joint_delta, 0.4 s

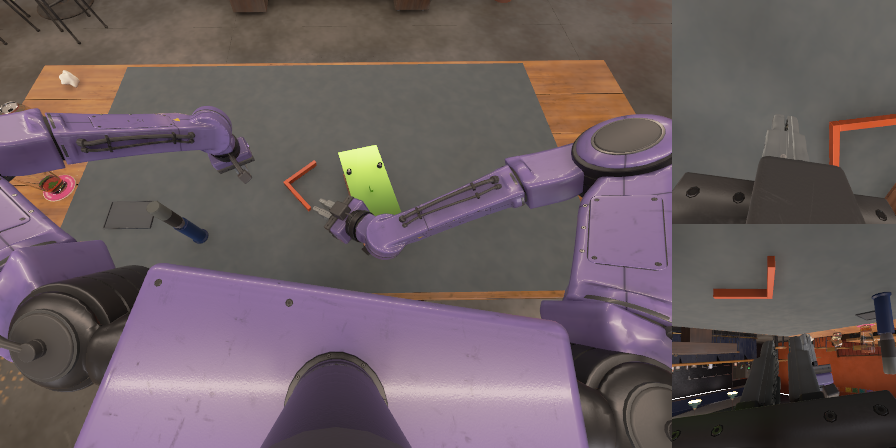R joints 95 21 49 129 -23 54 -95, 364 82 157, 46 71 -53, -87 48 -11, 14. L joints 114 65 40 114 -85 -66 102, 467 331 116, 16 6 -98, 54 -84 4, 2. Torso joints 799. Base. Camera 105 8 728, 36 5 -93, 14 -99 0

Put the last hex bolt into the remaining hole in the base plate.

R411442543420477595545500 L472317551526574474770498 T503 B500500500
